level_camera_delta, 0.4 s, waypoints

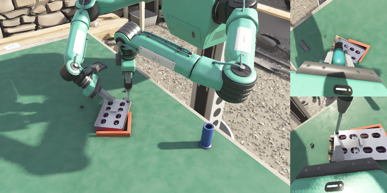R -150 721 960, 75 67 -3, -2 -3 -100, 0. L -66 570 906, -5 95 31, 6 31 -95, 33. Base. Camera 1527, 0 59 80, 100 0 0

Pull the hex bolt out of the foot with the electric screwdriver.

R502517502501500502501 L500505489507499500467 B500500500
